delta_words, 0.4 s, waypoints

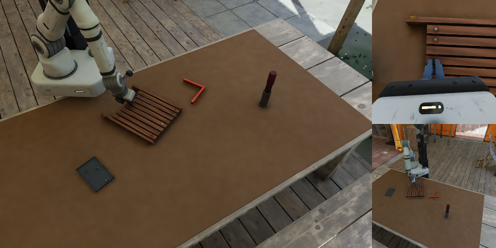R -270 1042 968, 16 93 33, 91 0 -42, 6. Base. Camera 1849, 0 78 62, 100 -1 0

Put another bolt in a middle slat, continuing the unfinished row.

R down 4 close 6 B500500500
